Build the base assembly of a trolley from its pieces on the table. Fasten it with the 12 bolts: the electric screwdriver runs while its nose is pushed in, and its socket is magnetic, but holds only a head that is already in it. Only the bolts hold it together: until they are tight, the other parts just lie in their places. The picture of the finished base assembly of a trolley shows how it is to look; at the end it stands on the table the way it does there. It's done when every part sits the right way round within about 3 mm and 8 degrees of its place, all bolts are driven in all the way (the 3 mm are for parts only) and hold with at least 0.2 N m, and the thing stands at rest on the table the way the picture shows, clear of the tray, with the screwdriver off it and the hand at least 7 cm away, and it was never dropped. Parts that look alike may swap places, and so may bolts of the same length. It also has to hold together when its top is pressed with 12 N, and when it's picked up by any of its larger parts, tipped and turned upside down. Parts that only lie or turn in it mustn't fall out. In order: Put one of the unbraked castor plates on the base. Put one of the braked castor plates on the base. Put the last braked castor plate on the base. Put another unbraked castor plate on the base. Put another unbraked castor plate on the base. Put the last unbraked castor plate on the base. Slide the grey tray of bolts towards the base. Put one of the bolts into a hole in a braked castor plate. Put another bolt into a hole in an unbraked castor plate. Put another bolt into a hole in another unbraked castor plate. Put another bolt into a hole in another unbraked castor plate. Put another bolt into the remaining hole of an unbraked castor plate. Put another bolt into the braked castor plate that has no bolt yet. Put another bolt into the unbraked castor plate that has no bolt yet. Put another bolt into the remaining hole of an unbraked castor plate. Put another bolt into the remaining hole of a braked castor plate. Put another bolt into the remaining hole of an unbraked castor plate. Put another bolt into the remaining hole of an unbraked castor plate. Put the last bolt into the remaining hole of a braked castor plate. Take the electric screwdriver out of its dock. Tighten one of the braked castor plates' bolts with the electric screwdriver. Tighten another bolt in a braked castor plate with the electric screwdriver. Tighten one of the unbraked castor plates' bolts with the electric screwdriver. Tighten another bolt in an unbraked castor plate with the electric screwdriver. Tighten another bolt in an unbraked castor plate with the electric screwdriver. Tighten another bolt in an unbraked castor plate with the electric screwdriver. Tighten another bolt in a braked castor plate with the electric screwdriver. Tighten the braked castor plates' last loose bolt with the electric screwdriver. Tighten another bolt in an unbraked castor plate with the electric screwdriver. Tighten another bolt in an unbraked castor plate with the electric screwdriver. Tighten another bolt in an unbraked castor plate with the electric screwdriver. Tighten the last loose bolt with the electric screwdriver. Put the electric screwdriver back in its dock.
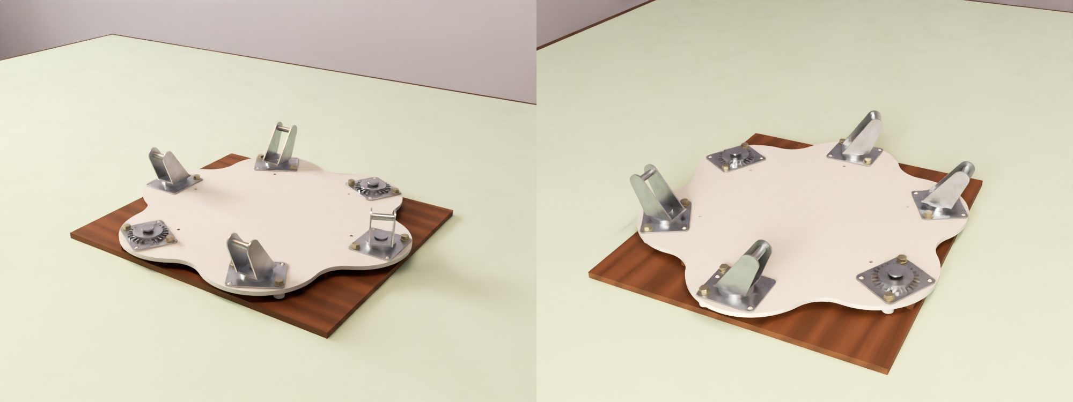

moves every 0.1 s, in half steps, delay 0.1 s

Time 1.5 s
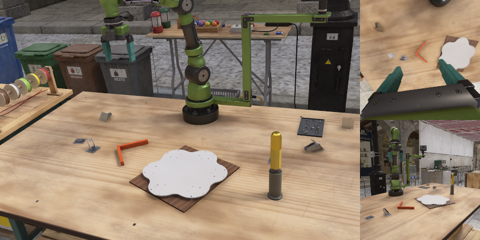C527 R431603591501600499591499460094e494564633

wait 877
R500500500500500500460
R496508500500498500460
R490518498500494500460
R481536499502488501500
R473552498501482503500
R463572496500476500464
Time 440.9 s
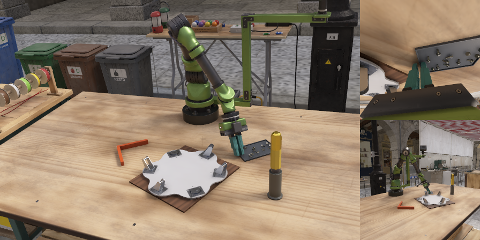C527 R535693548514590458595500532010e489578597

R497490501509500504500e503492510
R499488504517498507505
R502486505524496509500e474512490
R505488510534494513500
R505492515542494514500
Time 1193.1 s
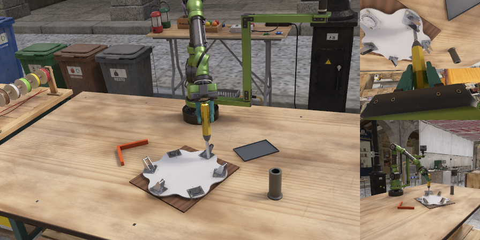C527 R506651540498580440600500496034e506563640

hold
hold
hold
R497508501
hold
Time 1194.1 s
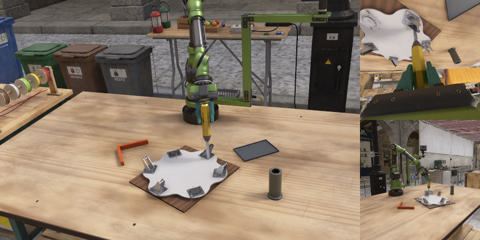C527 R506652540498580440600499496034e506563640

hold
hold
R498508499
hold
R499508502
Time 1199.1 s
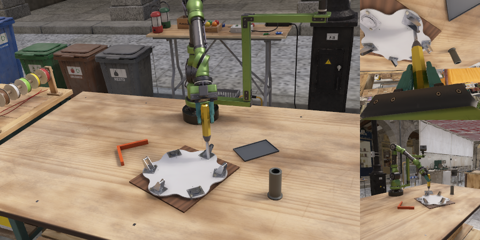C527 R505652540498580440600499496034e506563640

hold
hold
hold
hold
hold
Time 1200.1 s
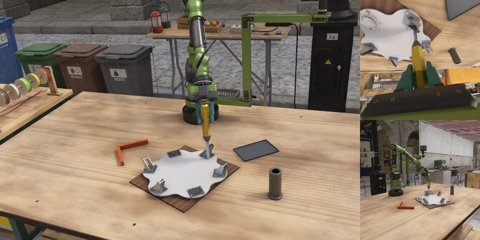C527 R505652540498580440600499496034e506563640

hold
hold
hold
hold
hold
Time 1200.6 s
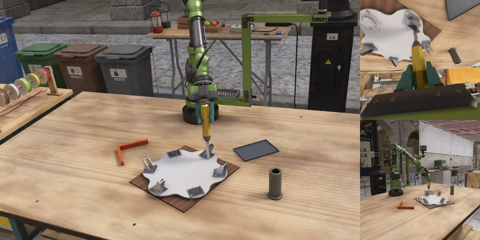C527 R505652540498580440600499496034e506563640

hold
hold
hold
hold
hold
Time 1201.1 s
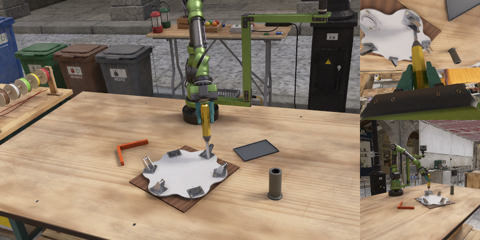C527 R505652540498580440600499496034e506563640

hold
R500506500
R500502500
R497494501
R497484501
R498476493
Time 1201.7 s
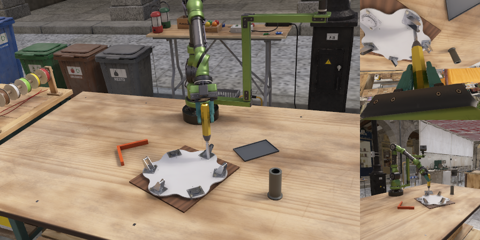C527 R505651540498580440600499496034e506563641

R500468478500498500500
R505474461
R513482445500496500500
R527490437500494500500
R541498439498492499500
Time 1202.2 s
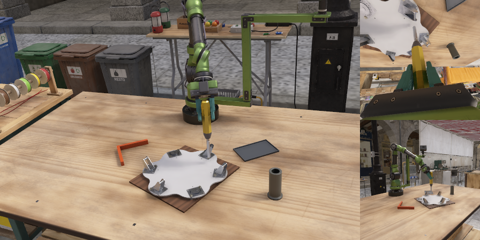C527 R507645530500580440600499498034e504564632

R549502452498494499500
R547502467498496499500
R536502480500496500500
R521504489
R510502497
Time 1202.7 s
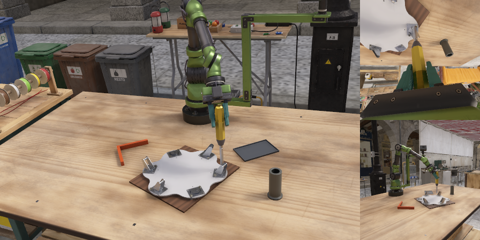C527 R518646520502580440600499503034e503565623

hold
hold
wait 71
R500500500
R501504498
R501506496
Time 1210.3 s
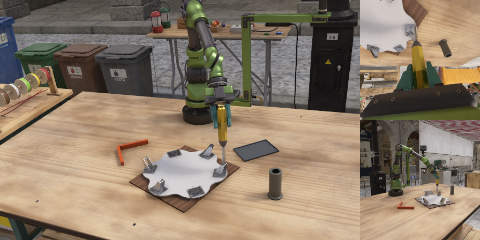C527 R518647520502580440600499503034e503565622

R501508498
R500506500
R501504503
R502502501
R500502500
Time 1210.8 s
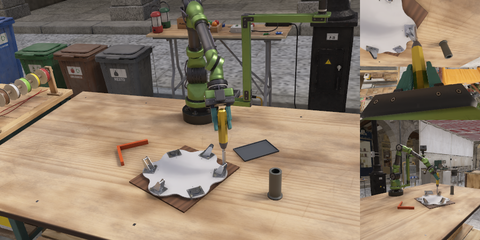C527 R519649520502580440600499503034e503566621

R499502502
hold
R500500504
R500500504
R500502506
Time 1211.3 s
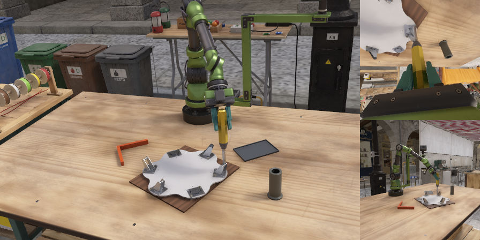C527 R519649520502580440600499503034e503565622

R500502504
R500502504
hold
R501500503
R502496501
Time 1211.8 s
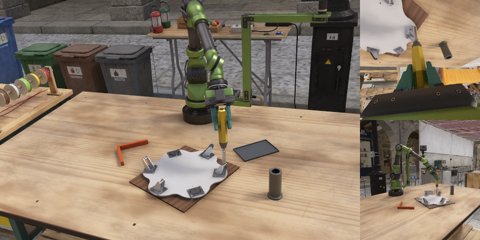C527 R519649521502580440600499503034e503565622

R501492498
R498488493
R499488487
R500488489
R500488496
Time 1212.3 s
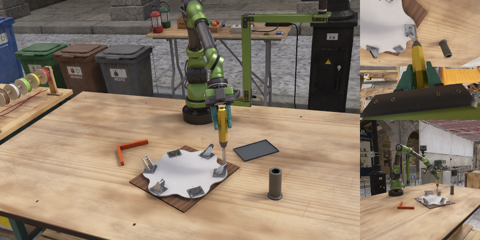C527 R519647520502580441600499503034e503565622

R501490498
R500494500
hold
hold
hold
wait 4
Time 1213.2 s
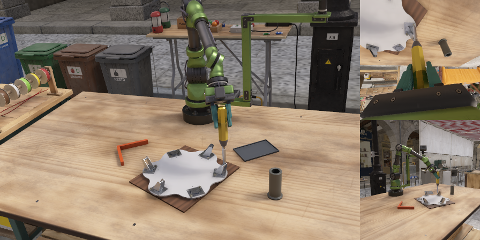C527 R519646519502580440600499503034e503565622

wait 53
R499504502
R500512504
R501516503
R500516500
R500514500
R501512503
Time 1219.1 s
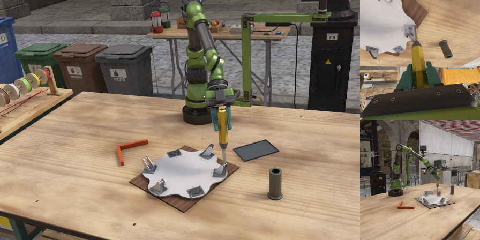C527 R519649520502580440600499503034e503566621

hold
R500508500
hold
R500508500501500498500
R500508500
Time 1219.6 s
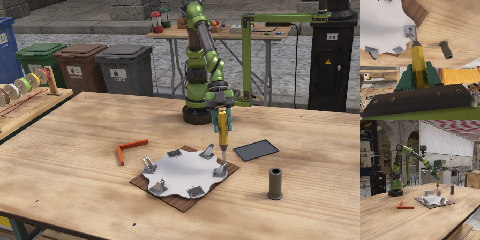C527 R519650520502580440600499503034e503566620

R501508498
R501508498
R501510498
hold
hold
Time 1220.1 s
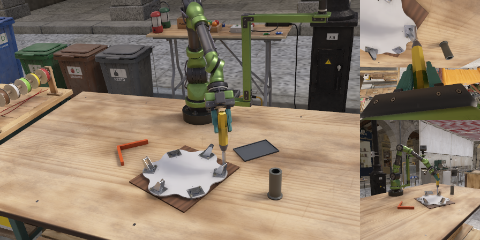C527 R519651519502580441600499503034e503566619

hold
R502508501
hold
R501508503
hold
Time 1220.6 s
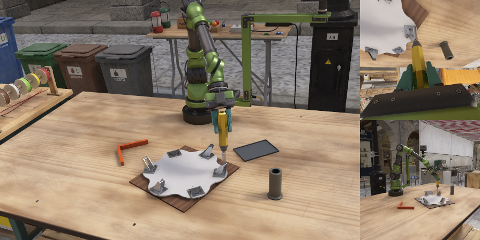C527 R519651519502580441600499503034e503566620

hold
R500510500
hold
hold
hold
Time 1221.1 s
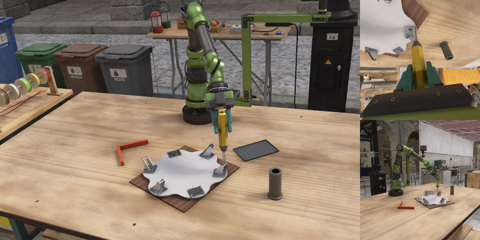C527 R519651519502580440600499503034e503566620

hold
hold
hold
hold
R502510501
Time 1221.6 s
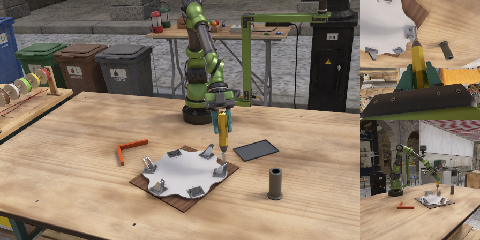C527 R519651519502580440600499503034e503566620

hold
R500508500
hold
R500508500
hold
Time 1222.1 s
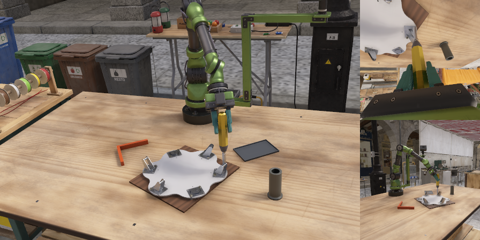C527 R519651519502580440600499503034e503566619

hold
hold
R500510500
hold
hold
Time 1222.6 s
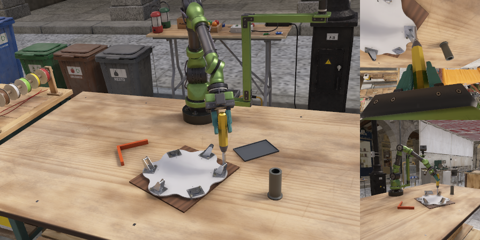C527 R519652519502580440600499503034e503566619

hold
hold
hold
hold
hold
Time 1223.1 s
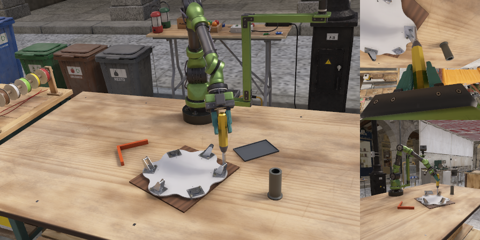C527 R519652519503580440600499503034e503566619

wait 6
Re514500497
hold
R502508501
hold
hold
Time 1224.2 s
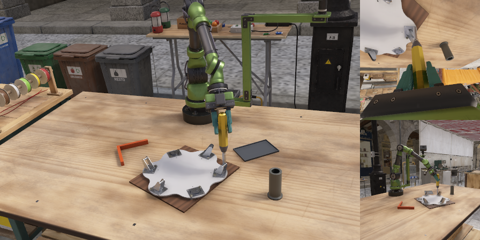C527 R519652519503580440600499503034e505566619

hold
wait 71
R502504501
R501500503
R501490503
R499482504
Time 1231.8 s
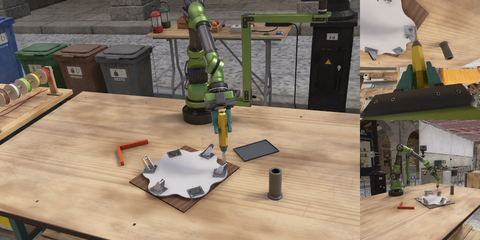C527 R518651520503580440600499503034e505566620

R490472509
R477470515500502500500
R462478520
R454486519500504500500
R455492506500504500500
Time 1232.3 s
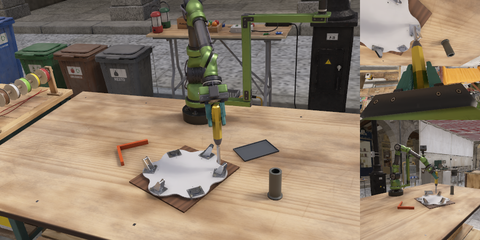C527 R511645523502580440600498501034e504564627

R463496490500504500500
R478498468500504500500
R493500457500504500500
R507502455497504501500
R513502462
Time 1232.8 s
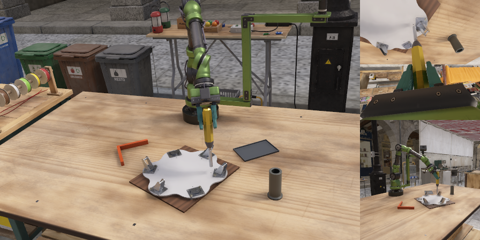C527 R507645515500580440600499498034e503566620

R509504476500502500500
R505502487
hold
hold
hold
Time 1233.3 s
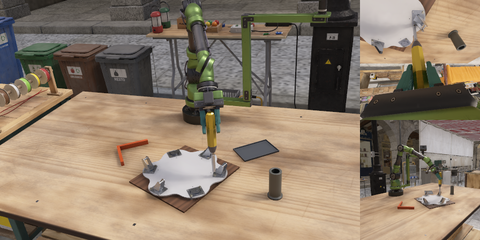C527 R508646512499580440600499497034e503567616

hold
hold
R500500500
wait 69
R498502499
R498506499
R498510499
